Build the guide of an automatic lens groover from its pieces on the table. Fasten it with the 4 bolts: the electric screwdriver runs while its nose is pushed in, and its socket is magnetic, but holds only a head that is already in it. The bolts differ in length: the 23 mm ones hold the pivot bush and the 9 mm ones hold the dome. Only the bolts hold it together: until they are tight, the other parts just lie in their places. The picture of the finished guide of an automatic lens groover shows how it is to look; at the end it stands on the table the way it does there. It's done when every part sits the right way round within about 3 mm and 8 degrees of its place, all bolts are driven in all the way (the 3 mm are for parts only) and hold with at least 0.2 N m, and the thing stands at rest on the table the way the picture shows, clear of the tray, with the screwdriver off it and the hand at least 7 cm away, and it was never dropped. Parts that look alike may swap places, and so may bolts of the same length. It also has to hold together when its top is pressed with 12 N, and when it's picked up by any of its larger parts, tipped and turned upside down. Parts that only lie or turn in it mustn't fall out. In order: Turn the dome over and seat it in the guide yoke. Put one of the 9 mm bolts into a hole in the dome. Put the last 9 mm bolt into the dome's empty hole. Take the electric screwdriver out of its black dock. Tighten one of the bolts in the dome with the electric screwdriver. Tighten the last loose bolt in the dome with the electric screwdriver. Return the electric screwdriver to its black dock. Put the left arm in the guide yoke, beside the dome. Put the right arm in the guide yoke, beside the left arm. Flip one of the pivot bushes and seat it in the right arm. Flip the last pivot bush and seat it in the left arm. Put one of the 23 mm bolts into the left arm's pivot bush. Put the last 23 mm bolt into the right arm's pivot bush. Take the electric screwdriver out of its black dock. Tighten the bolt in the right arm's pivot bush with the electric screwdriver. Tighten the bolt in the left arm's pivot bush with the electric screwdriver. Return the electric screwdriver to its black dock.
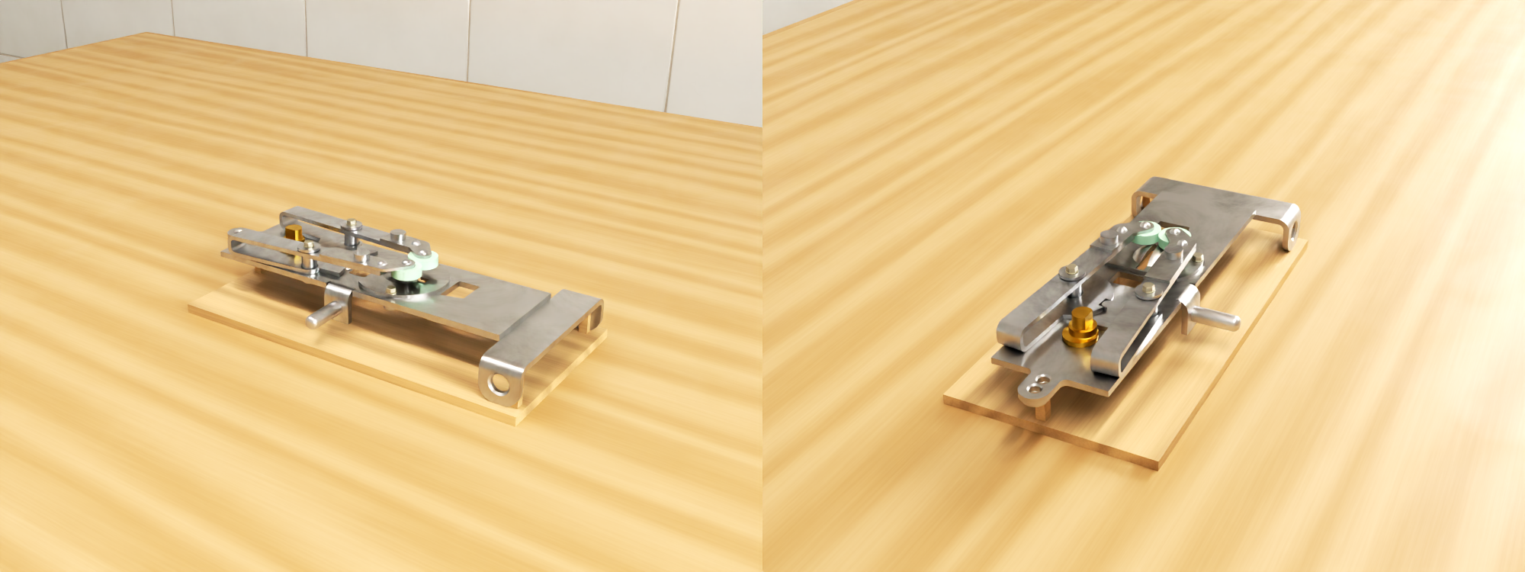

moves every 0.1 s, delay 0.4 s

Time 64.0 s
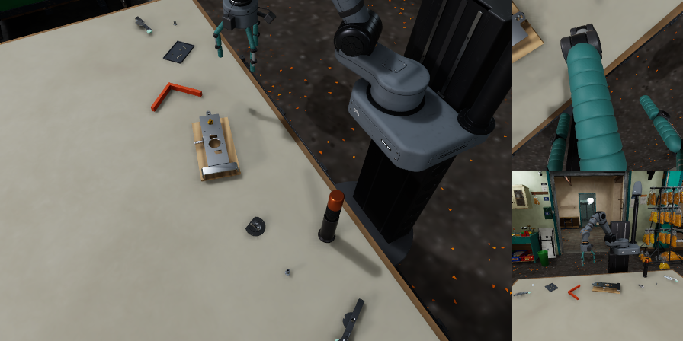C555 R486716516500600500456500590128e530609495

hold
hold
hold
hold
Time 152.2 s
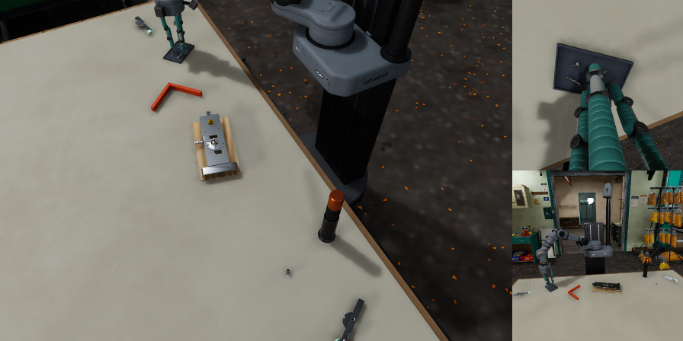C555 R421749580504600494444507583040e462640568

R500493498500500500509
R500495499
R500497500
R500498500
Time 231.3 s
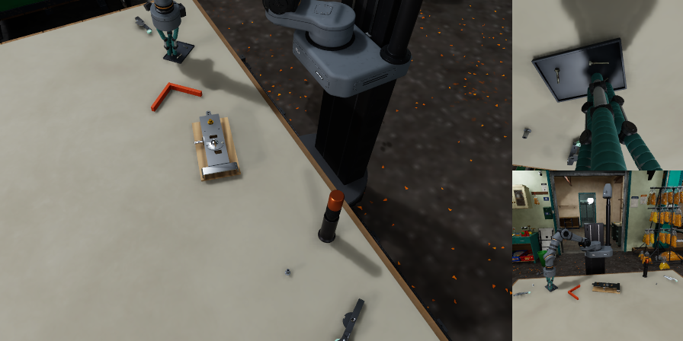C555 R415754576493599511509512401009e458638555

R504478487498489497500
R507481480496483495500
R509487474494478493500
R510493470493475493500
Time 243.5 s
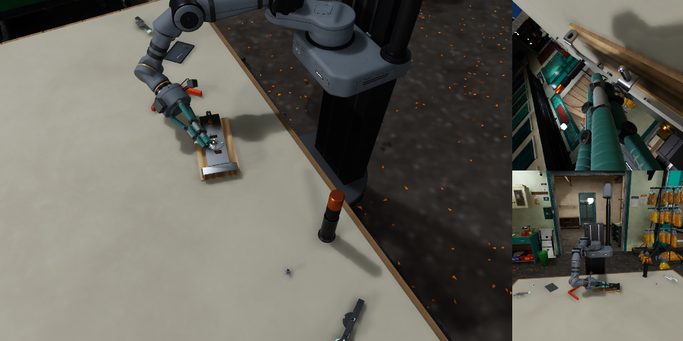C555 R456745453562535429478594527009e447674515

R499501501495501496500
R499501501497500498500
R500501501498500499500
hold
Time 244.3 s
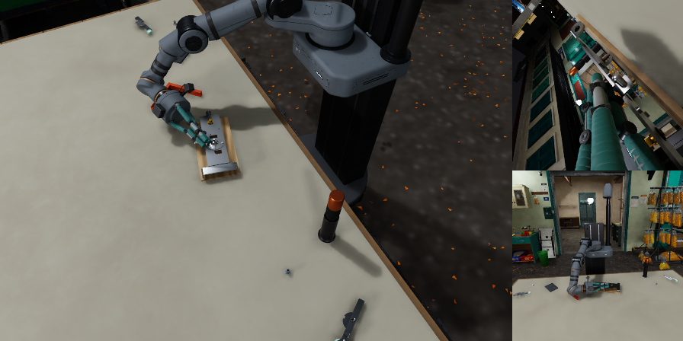C555 R456746454565511425493599509009e448695517

R500502500
hold
R500500500500500500500
hold
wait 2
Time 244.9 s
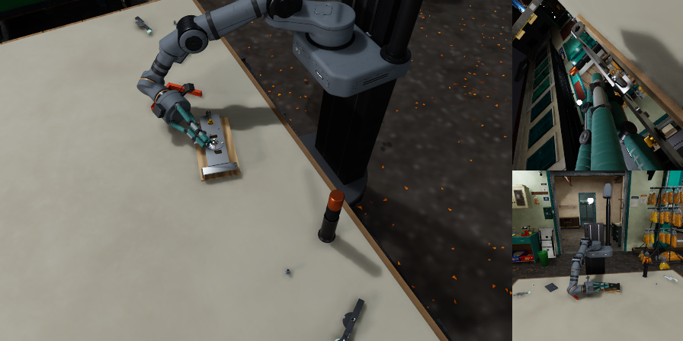C555 R456746454565511425494599509009e448695517

hold
hold
hold
hold
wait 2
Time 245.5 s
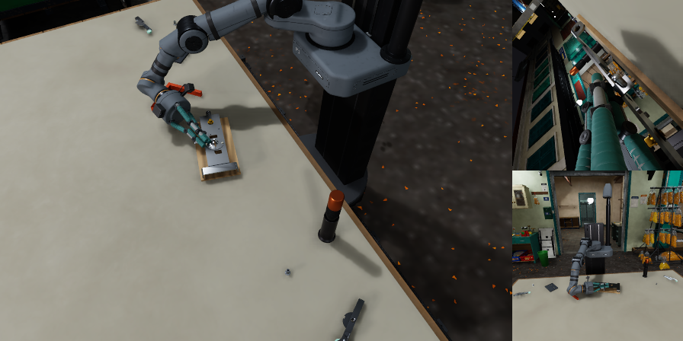C555 R456746454565511425494599509009e448695517

R500500500500500500514
R500500500500500500506
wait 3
R499499501
R497498503500500500506
R494495507
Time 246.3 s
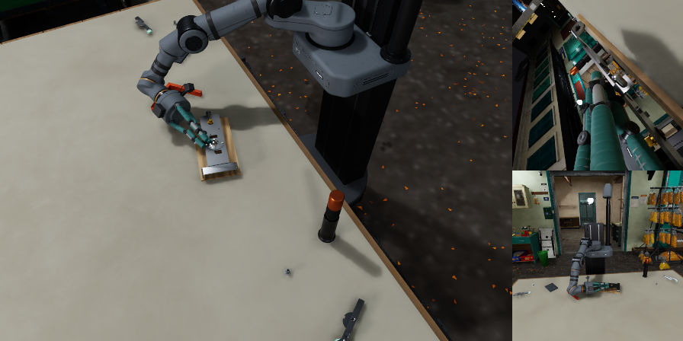C555 R456746454565511425494599509014e448695517

R491492511500500500511
R490492512
R491493510
R495496505
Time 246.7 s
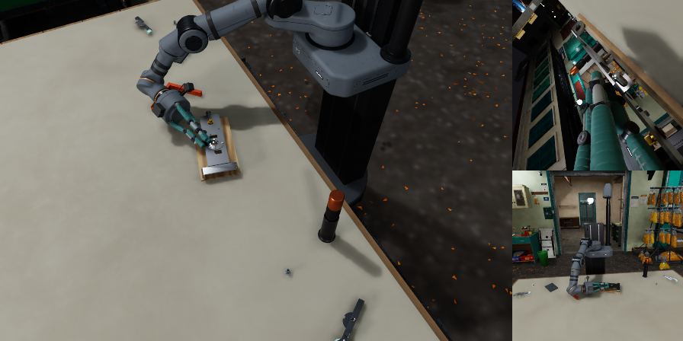C555 R455745455565511425494599509015e448695518

hold
hold
hold
hold
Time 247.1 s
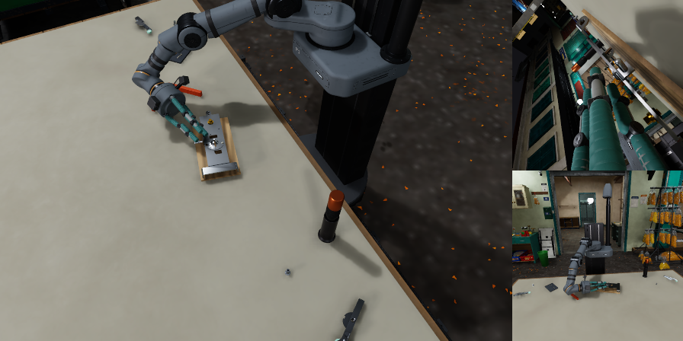C555 R451742459565511425493599509026e447695521

hold
hold
hold
hold
hold
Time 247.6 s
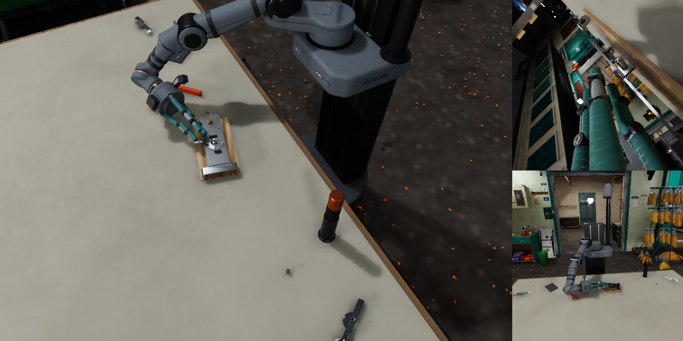C555 R451742460565511425494599509026e447695521

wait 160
R500498500
R500493500
R502487499500500501504
R507482495501500503500
R514478488503499507500
R523479480505498511500
R530481474506498514500
R533483471506497515500
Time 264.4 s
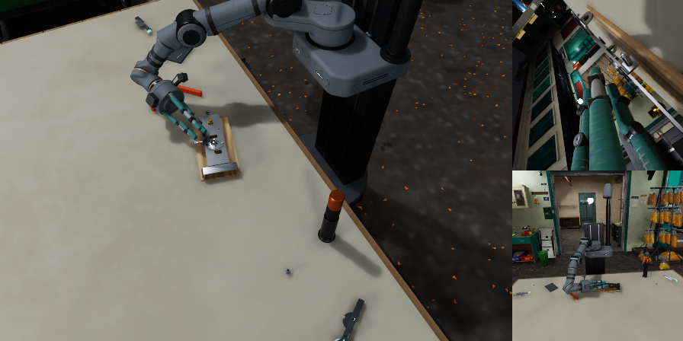C555 R451740459565511425493599509026e446691521

R534485471506497515505
R534486470507496516500
R534485469507496516507
R534484469507495516500e541456477
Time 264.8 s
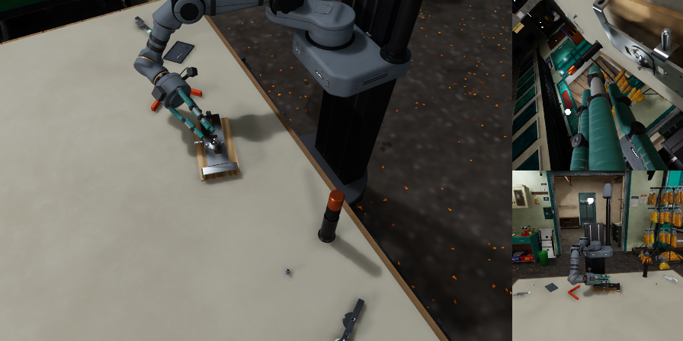C555 R460730451563525427478596515030e449665516

R534485470507495515503
R534485471507495515500
R533485470507494515500
R533485470507494514500
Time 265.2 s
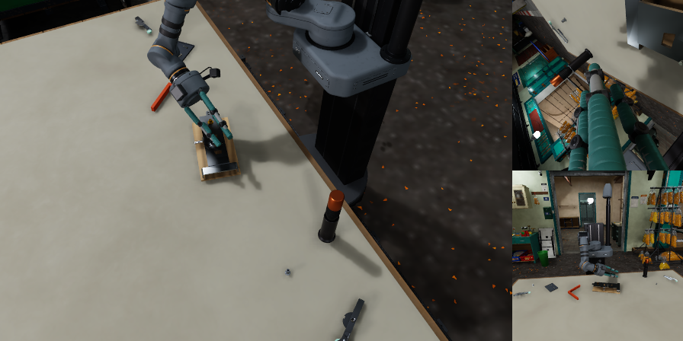C555 R475724438557547433455587522038e462641505

R534485471508494514505
R534485471508494514500
R534485471508493514503
R533485470508493513500
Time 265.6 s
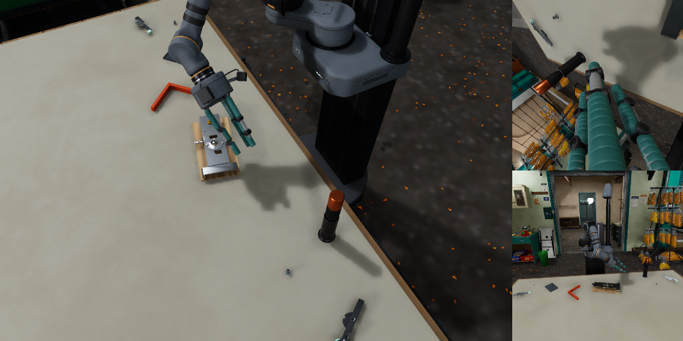C555 R490717425549566443435571527041e481624496

R533485470509493513500
R533485470509493513500
R534485470509493513505
R534485471510493512500
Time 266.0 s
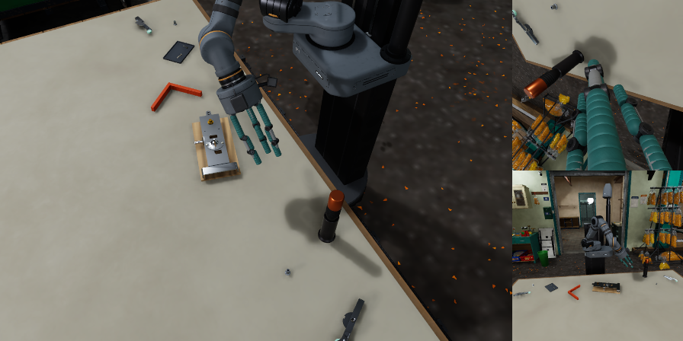C555 R505710413538582456419552527050e497615487

R533485470510493512500
R533487470510492512500
R534488471511492512500
R533489473511492511500
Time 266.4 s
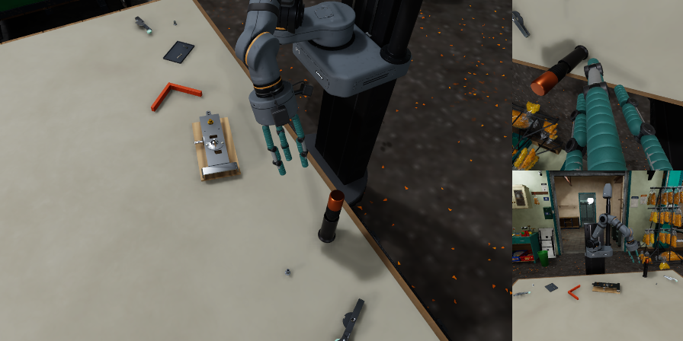C555 R520704400525593472408532522055e510612474

R529491476510493509500
R520495483507495506500
R512497490504497504500
R504499497502499502500
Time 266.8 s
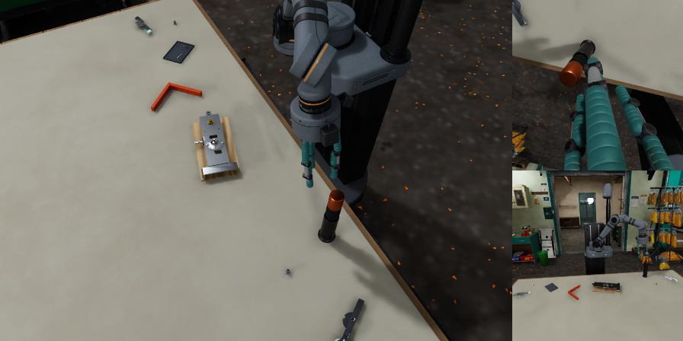C555 R534697387511599488402512514054e525616454

hold
hold
hold
hold
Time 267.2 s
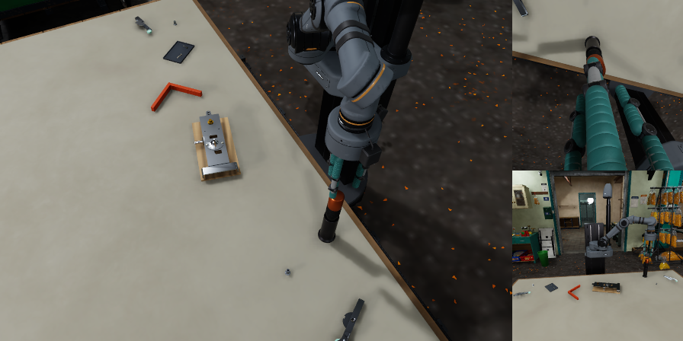C555 R544694379501600499400501507054e538623438

hold
hold
hold
hold
hold
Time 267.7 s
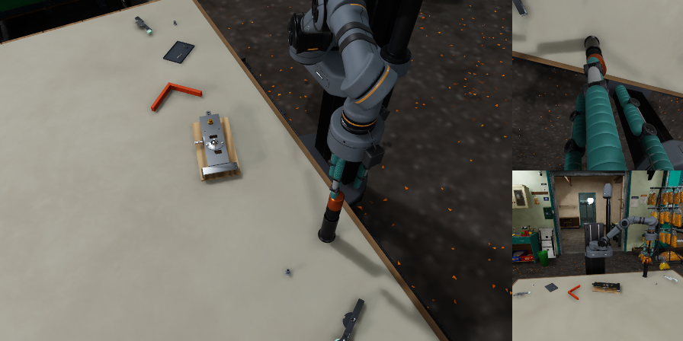C555 R544694379500600500400500507054e538623437

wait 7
R500503500
R500508500
R499516500
R499525500
R499530499
R499531499
R499528500
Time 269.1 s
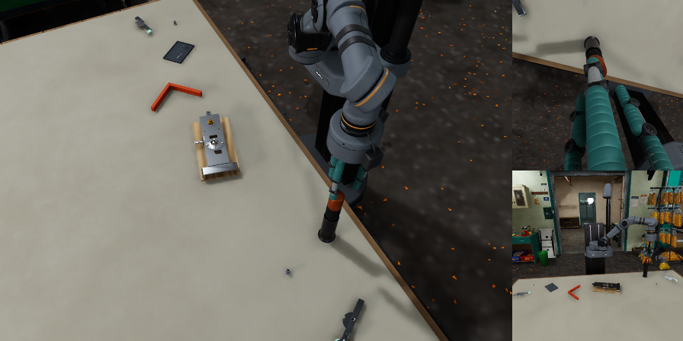C555 R544696379500600500400500507054e538623437

R499523500
R500516500
R500510500
R501506500
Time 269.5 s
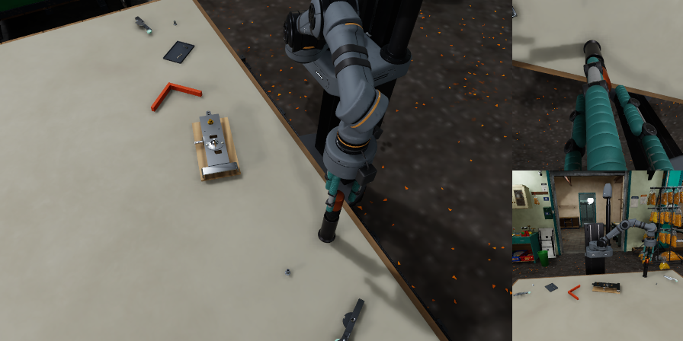C555 R544710378500600501400500507054e537626436

R500502500
hold
hold
R500500500500500500470
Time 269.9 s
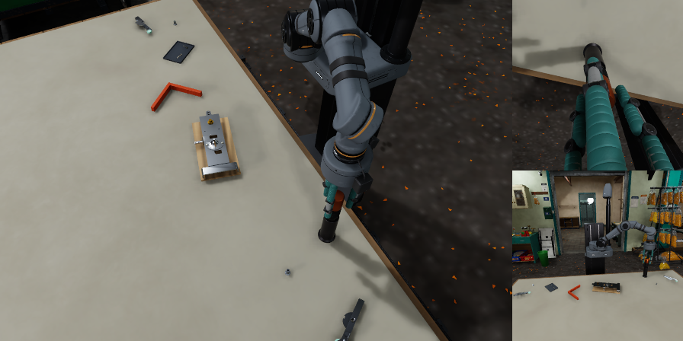C555 R543716378500600500400500507054e536629435

hold
hold
hold
hold
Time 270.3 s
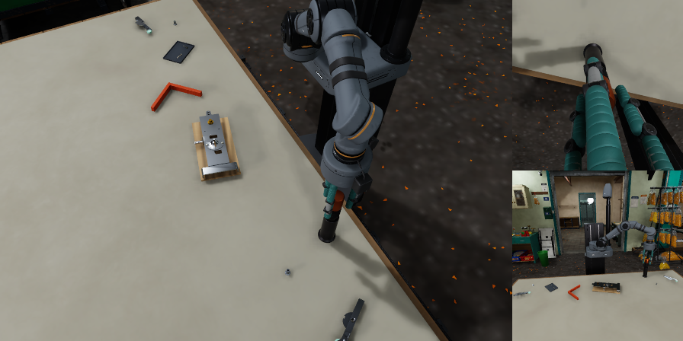C555 R543716378500600500400500507054e536629435

R500500500
hold
hold
hold
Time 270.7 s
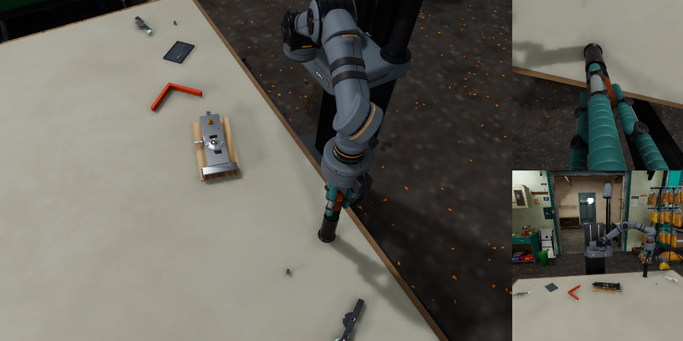C555 R544716378500600500400500507036e536629435

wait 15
R500495500
R500488500
R500475500
R500465500
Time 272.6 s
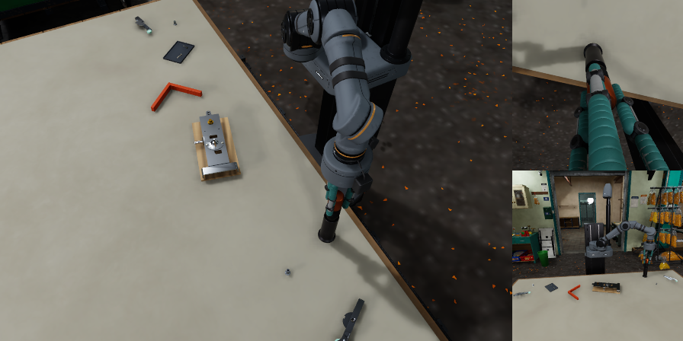C555 R544716378500600500400500507036e536629435

R500458500
R500457501
R497459503
R493464507
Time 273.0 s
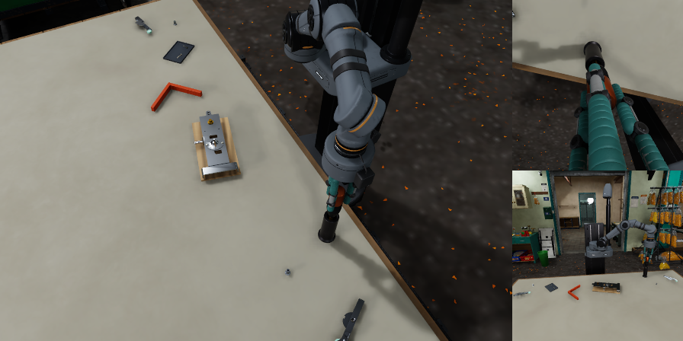C555 R544709378500600500400500507036e537627436

R483475514
R473486522
R466496528
R463502530
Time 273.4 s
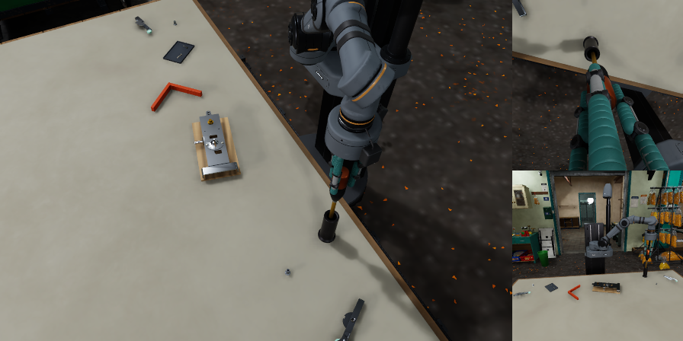C555 R543693379500600500400500507036e538622438

R462505531
R462504532
R461504532
R462504532
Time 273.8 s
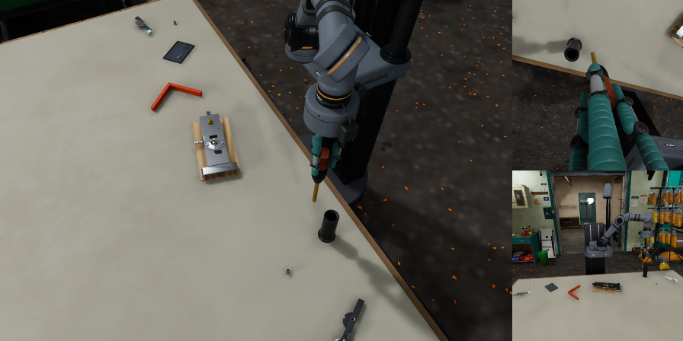C555 R533686387500600500400500507036e532616447

R462505532
R462505532
R462505532
R462505532
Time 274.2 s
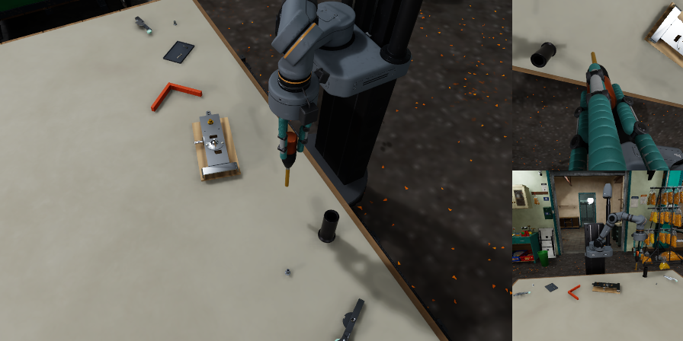C555 R513689403500600500400500507036e521611460

R462506532e481499523
R461506532
R462506532
R462505532
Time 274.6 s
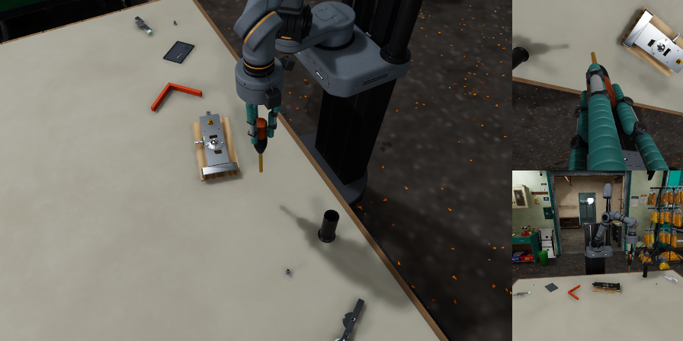C555 R497692416501600500400501507036e513608472

R463504532
R462504532
R462506531
R464507529
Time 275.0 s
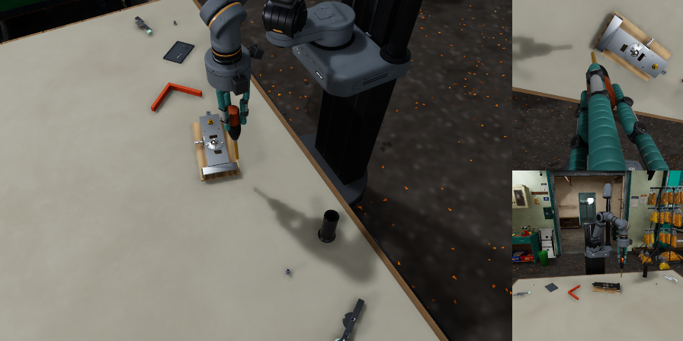C555 R480695430501600500400501507036e505608481

R471509523
R480512516
R491512509
R497508503
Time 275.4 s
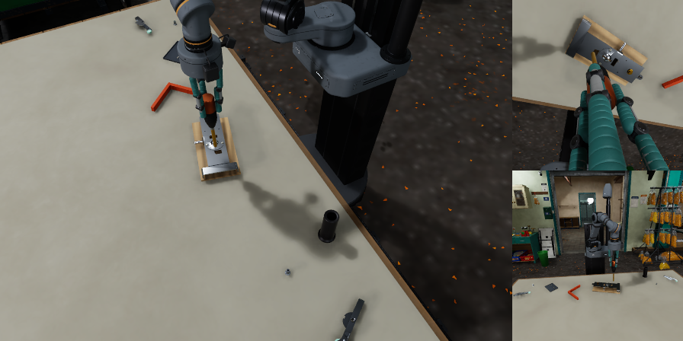C555 R463698444501600500400501507036e498608489

R500504500
hold
hold
hold
